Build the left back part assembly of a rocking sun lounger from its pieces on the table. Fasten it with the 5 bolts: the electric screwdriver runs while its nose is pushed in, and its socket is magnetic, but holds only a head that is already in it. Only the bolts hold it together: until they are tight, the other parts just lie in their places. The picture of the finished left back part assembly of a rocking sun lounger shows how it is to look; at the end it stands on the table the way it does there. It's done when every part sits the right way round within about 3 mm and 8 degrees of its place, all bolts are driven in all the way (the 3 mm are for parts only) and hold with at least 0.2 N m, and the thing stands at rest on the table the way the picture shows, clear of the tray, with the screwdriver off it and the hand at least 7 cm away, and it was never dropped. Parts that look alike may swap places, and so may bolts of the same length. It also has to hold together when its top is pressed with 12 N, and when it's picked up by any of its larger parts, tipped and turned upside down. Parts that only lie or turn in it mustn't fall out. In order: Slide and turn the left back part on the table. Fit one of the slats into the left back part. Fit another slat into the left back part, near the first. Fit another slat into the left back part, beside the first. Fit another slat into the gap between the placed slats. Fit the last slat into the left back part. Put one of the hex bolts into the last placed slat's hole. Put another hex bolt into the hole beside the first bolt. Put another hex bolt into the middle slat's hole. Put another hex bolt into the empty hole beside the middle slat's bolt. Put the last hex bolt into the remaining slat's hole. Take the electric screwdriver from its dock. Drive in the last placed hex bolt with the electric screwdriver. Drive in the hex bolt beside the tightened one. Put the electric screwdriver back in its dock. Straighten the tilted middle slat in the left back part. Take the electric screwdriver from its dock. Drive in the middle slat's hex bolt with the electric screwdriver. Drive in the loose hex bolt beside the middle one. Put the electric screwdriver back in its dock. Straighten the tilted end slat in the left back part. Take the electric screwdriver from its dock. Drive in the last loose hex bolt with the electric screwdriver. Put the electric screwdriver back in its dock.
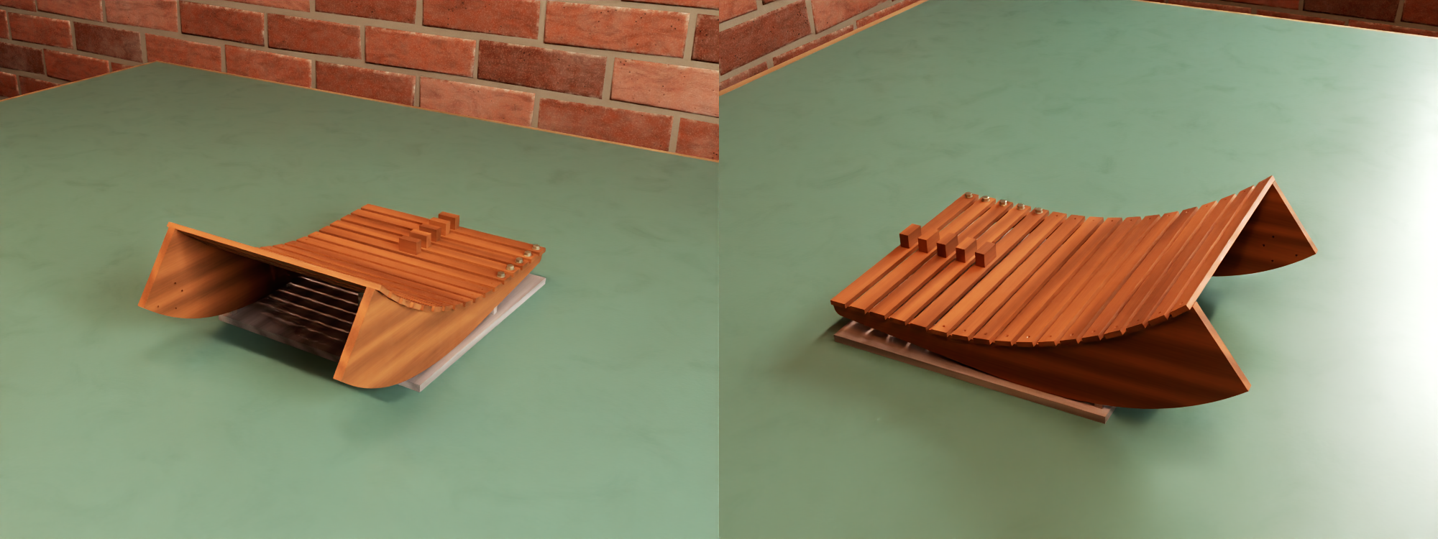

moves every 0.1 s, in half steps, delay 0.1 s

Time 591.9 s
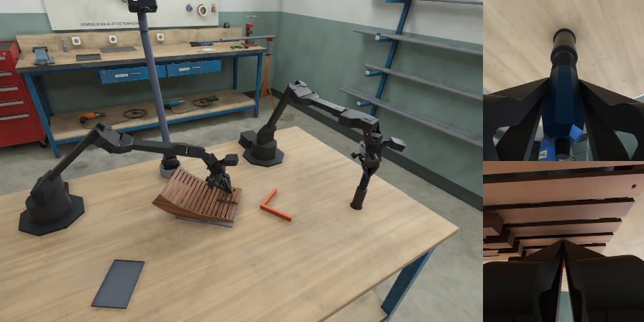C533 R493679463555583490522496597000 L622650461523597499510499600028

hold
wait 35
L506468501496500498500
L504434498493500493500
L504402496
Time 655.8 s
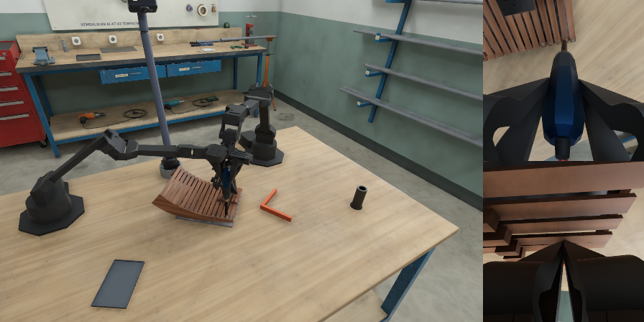C533 R499679462555583491522496597000 L490639429496598482594497465028

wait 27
R500492498
R502476502502500496500
R504458504502500494500
R501454506503500492500
R501452508
R501452510
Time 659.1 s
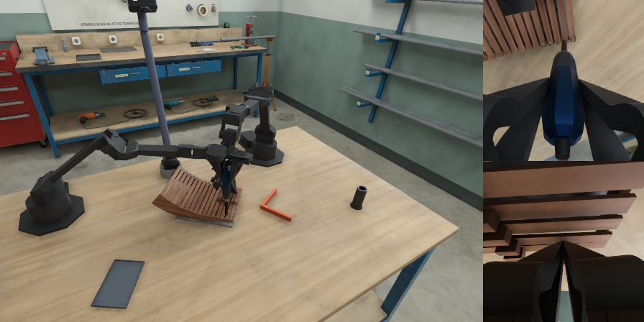C533 R498679462555583491522496597000 L490639429496598482594497465028

R501452510
hold
hold
hold
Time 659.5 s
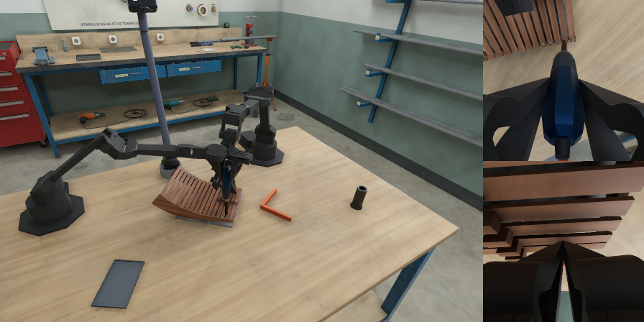C533 R498679462555583491522496597000 L490639429496598482594497465028

hold
hold
hold
hold
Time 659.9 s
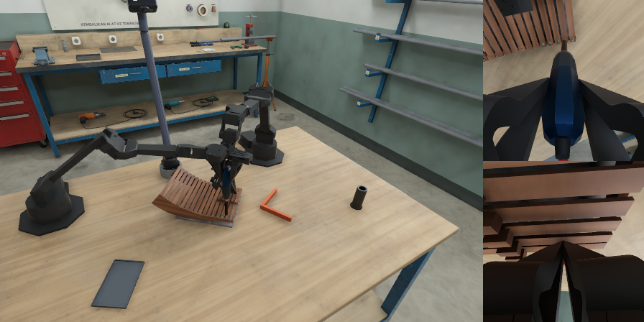C533 R498679462555583491522496597000 L490639429496598482594497465028

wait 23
R503452508
hold
R501452510
hold
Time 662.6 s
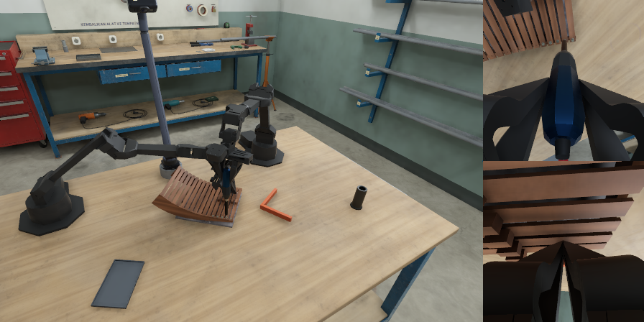C533 R498679462555583491522496597000 L490639429496598482594497465028

hold
hold
hold
hold
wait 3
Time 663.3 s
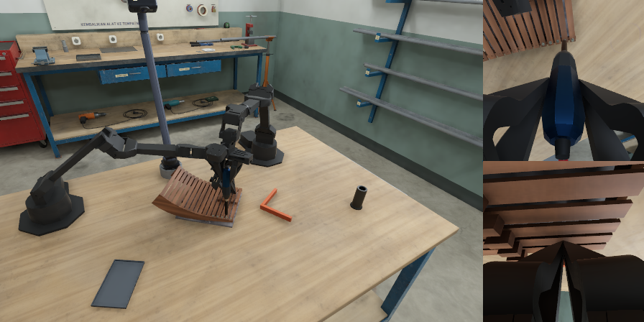C533 R497679462555583491522496597000 L490639429496598482594497465028

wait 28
R505454508
R501472506500500496500
R496498504500500502500
R494508503
hold
R496504502
R498498500
hold
R498496500
hold
R500496498500500500500
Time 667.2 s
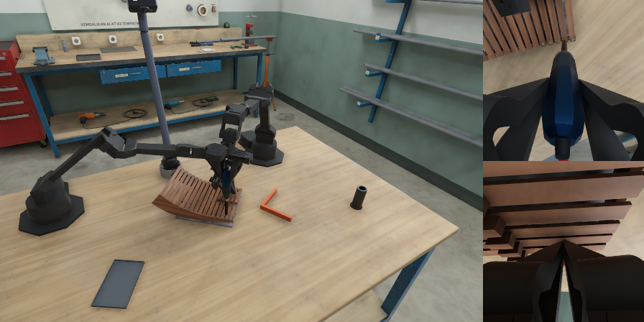C533 R497679462555583491522496597000 L490639429496598481594497465028

hold
hold
hold
hold
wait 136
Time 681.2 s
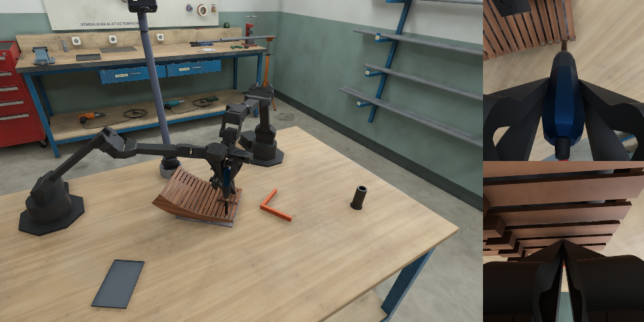C533 R497679462555583491522496597000 L490638429496598481594497465028

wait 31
L500464500
L498480500494502501500
L494494499496502500500
L494502499
L494502499498502498500
L492498499
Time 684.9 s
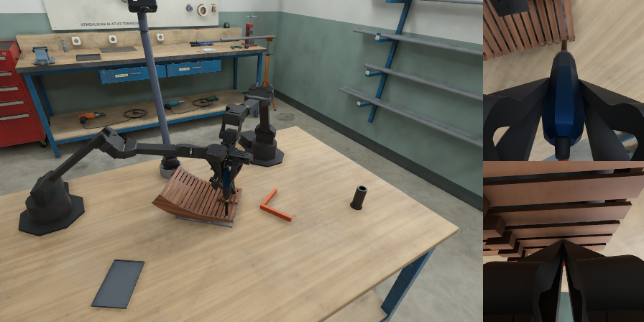C533 R497679462555583491522496597000 L490640428497598481594497465028

hold
hold
hold
hold
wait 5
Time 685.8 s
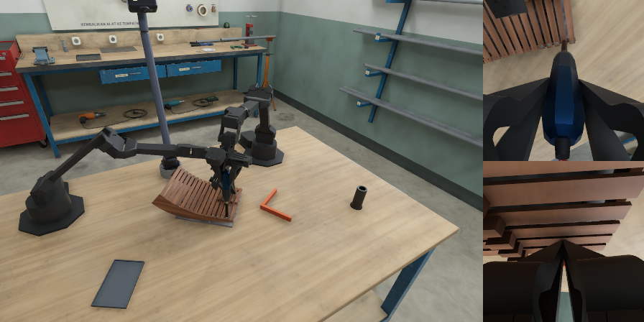C533 R497679462555583491522496597000 L490642428498598483594496465028

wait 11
L496480498
L498480496
L499480494
L499480494
L499480494
L501482494
hold
L501484494
hold
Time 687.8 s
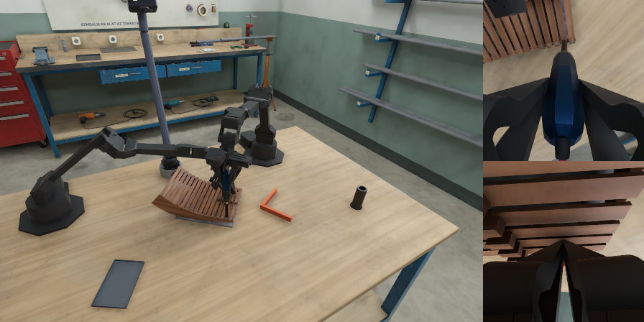C533 R497679462555583491522496597000 L490642428498598483594496465028

L500484496
L500484496496500502500
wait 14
L500484498
L500488498
L500492498498500502500
L500498500500500500500
L500504500
L500510500502500500500
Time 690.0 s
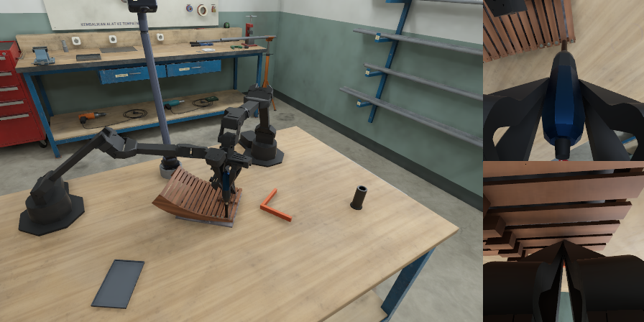C533 R497679462555583491522496597000 L490642428498598482594496465028

L500512500504500498500
hold
hold
L500506502
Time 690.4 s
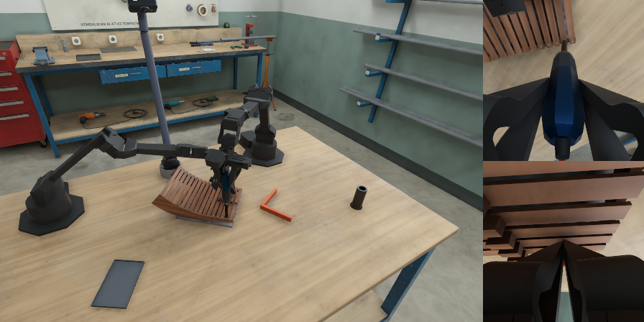C533 R497679462555583491522496597000 L490643428498599483594496465028

hold
L500504502
hold
hold
